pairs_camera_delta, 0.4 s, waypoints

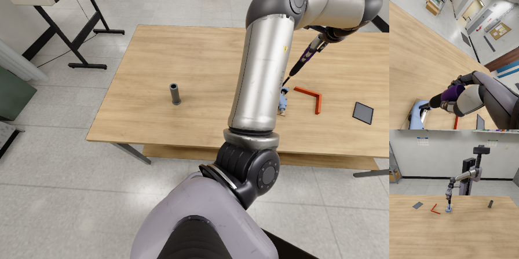R 445 -294 519, -5 41 91, 61 -71 36, 26, tips 13 18 105, 20 55 105, 5 58 105, -8 36 47. Base. Head -40 64. Camera 560, 0 -44 -90

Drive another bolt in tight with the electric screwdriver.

position x=+0 y=+3 z=+4 rotation rx=-0.1 ry=+0.0 rz=+0.1 grip=-15 thumb thumb_x=+2 thumb_y=+31 thumb_z=-11 index index_x=-2 index_y=-15 index_z=-5 middle middle_x=-1 middle_y=-16 middle_z=-7 ring ring_x=+0 ring_y=-1 ring_z=+1 | base forward=+0 left=+0 turn_left=+0.0
